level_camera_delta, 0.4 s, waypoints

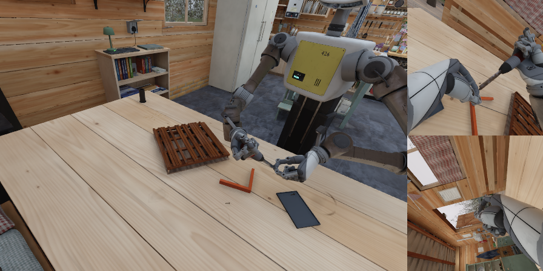R 186 289 419, 45 -70 -56, -44 37 -82, 0, tips 25 84 119, 25 83 97, 6 39 68, -12 34 63. L 305 464 489, -82 46 34, 27 -22 94, 0, tips 19 -45 123, 20 -56 123, 7 -48 68, -11 -47 60. Base. Camera 605, 5 57 82, 100 -9 0

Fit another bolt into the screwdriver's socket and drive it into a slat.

R500500500500500500501t503512490i500494498m500502497r500503497 L499500497502497499501t502491496i501507497r500500500 B500500500
